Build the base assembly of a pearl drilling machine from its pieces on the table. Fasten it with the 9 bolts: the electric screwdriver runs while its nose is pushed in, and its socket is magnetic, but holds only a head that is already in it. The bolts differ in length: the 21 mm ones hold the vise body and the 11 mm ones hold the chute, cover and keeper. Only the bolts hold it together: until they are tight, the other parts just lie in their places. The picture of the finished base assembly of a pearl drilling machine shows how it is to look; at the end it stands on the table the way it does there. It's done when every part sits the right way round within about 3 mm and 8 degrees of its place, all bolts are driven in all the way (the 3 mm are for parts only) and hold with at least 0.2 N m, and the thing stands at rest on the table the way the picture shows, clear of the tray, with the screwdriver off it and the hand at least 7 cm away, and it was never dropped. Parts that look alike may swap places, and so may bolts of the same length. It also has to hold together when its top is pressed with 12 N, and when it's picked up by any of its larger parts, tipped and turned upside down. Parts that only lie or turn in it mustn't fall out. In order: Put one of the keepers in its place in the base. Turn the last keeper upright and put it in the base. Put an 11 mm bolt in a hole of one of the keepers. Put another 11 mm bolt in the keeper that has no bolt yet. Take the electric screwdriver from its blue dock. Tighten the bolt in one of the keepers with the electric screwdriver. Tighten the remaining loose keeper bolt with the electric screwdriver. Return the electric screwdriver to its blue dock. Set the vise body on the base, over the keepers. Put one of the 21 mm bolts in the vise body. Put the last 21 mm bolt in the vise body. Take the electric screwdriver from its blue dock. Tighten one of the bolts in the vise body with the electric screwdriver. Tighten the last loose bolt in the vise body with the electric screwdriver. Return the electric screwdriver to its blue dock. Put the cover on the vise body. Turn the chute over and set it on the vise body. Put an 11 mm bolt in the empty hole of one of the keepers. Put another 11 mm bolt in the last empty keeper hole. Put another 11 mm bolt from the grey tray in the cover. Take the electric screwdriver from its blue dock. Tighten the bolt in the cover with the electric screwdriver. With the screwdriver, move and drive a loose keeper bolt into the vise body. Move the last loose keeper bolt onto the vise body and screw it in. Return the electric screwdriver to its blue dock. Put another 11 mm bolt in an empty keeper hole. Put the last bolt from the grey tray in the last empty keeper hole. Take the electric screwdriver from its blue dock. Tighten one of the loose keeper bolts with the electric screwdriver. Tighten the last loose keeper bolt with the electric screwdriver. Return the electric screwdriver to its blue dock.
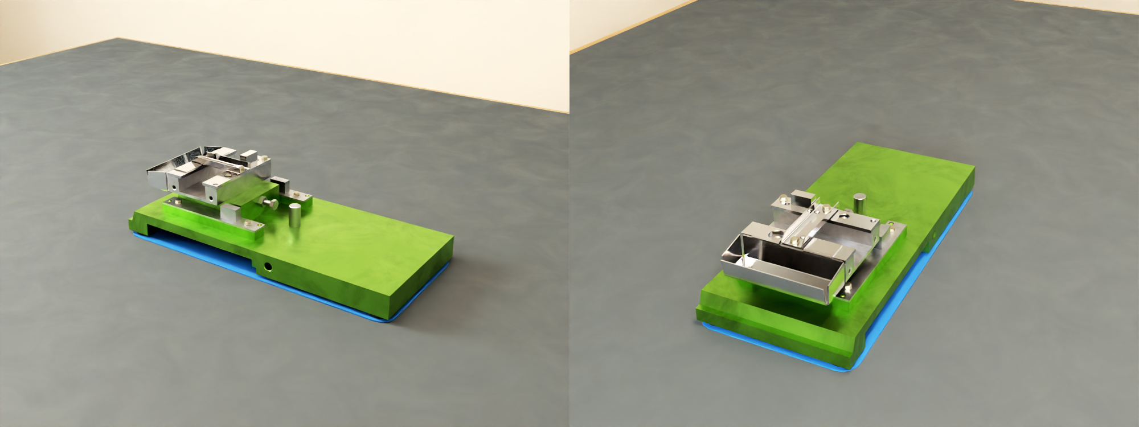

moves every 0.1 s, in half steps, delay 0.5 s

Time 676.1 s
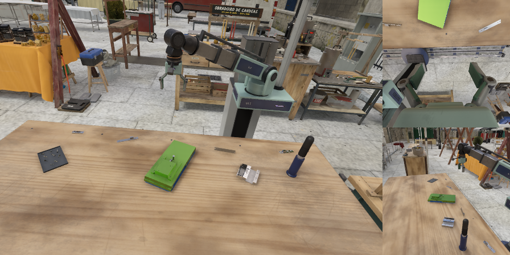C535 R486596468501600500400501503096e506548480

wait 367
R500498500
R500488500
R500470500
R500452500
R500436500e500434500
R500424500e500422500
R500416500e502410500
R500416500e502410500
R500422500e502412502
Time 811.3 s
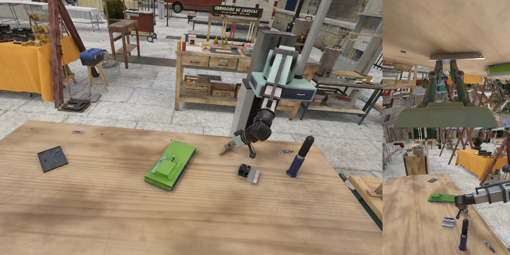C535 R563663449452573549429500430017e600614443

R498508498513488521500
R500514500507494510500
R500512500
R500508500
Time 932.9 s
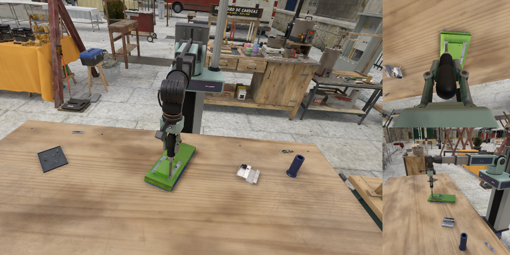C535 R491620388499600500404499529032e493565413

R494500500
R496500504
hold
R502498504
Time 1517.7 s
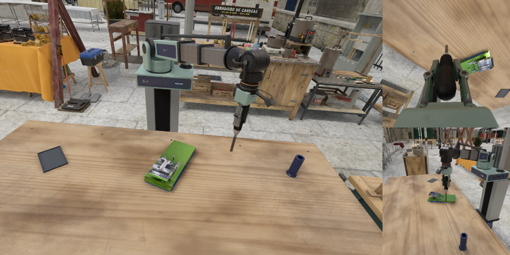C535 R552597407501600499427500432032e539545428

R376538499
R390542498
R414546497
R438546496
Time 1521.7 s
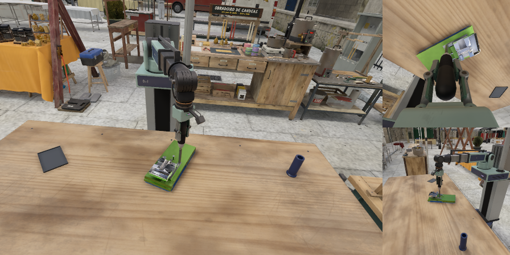C535 R500618407501600499427500432032e493563431

R502498494
R498498494
R494500496
R492498498
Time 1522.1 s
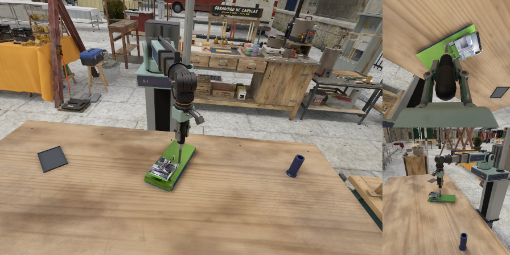C535 R500620408501600499427500432032e493565433

R494498502
R496498504
R498498506
R502498506
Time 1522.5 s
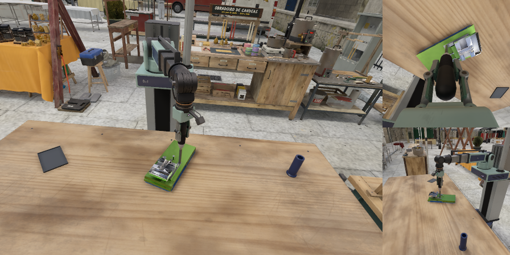C535 R500620408501600499427500432032e493565432

R504500506
R506500504
R506498500
R504498496
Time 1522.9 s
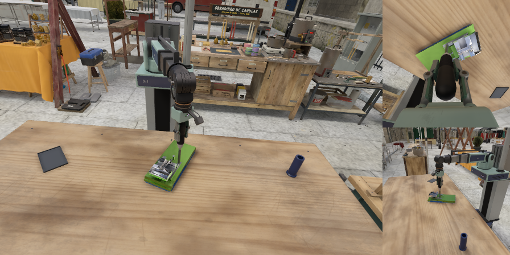C535 R499620408501600499427500432032e492565432

R502498494
R498500494
R496500496
R494500498
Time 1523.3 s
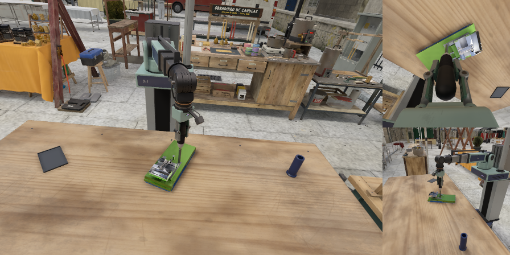C535 R500620409501600499427499432032e493565433

R494500500
R496500504
R500500506
hold
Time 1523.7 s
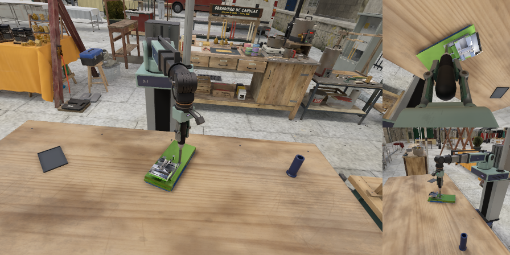C535 R500620408501600499427500432032e493565432

R504500504500500500500
R502500500
R502500498
hold
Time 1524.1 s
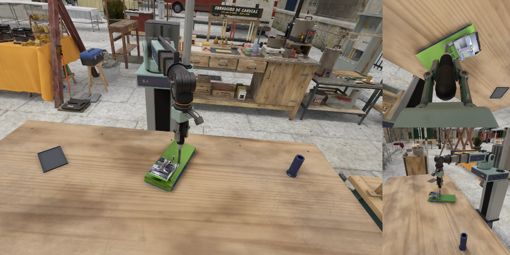C535 R499620408501600499427500432032e492565432

hold
hold
hold
hold
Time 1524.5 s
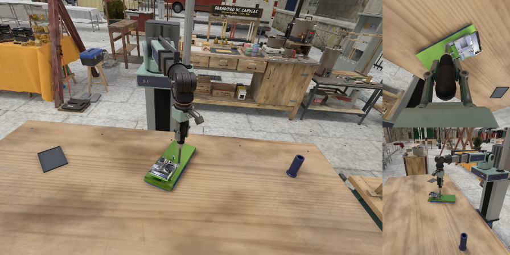C535 R500620408501600498427499432032e492565433

hold
hold
hold
R500500500
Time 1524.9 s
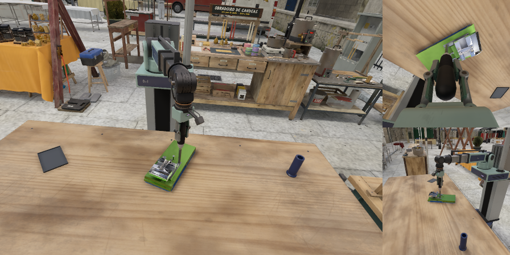C535 R500620408501600499427500432032e493565433

R500504500
R500508500
R500510500
hold
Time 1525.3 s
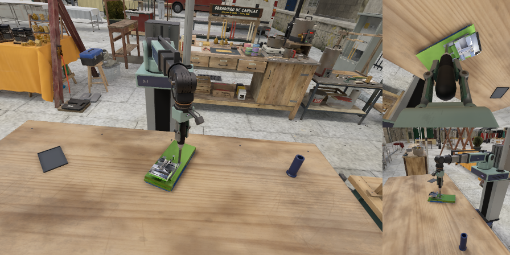C535 R500620408501600499427500432032e493565433

hold
R500508498
hold
R500508498
R500508500
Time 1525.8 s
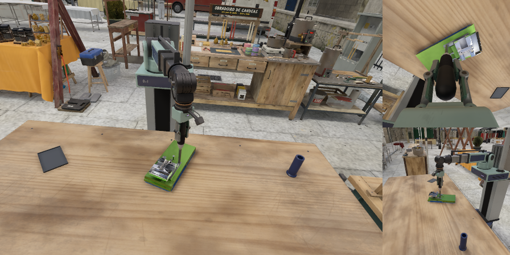C535 R500620408501600499427500432032e493565433

hold
R500508500
hold
R500508498
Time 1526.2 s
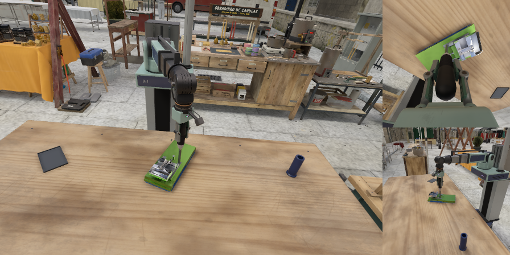C535 R500621408501600499427500432032e493566432

R500508498
hold
R502510500
hold
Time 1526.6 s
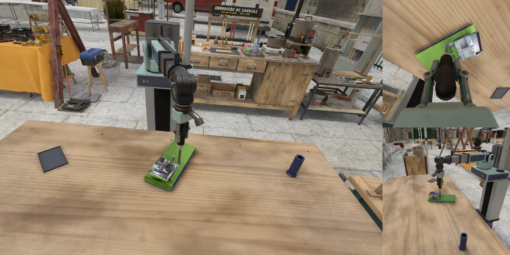C535 R500621408501600499427500432032e493566432

hold
hold
R500508498
R500510498
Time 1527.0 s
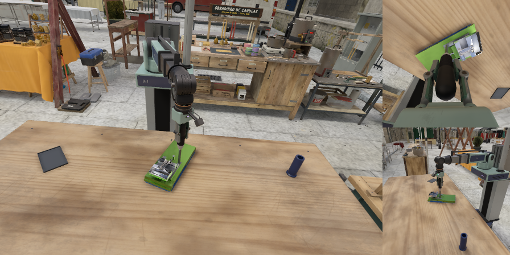C535 R500621408501600499427500432032e493566432

hold
hold
hold
R500510500
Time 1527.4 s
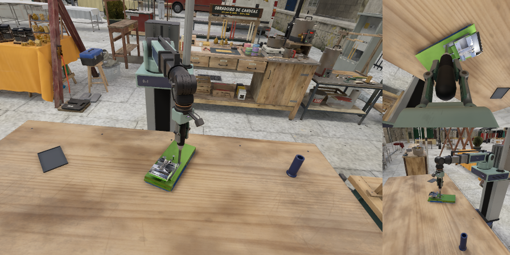C535 R500622408500600499427499432032e493566432

hold
hold
hold
R500510498
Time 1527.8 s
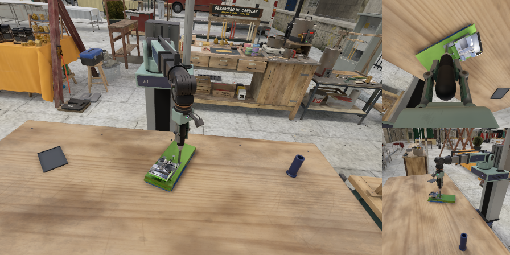C535 R500622408501600499427500432032e493567432

hold
hold
R502510500
hold
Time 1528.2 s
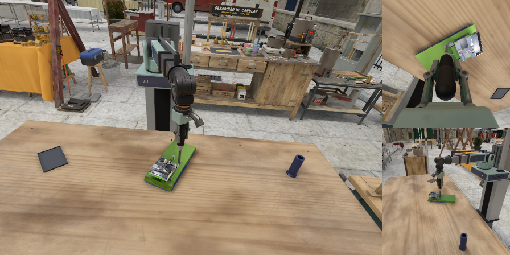C535 R500622408501600499427500432032e493567432

R502510500
hold
hold
hold
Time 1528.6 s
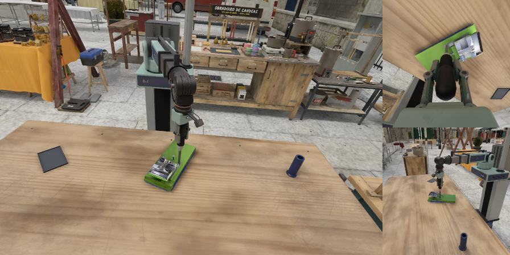C535 R500622408501600499427500432032e493567432

hold
hold
hold
hold
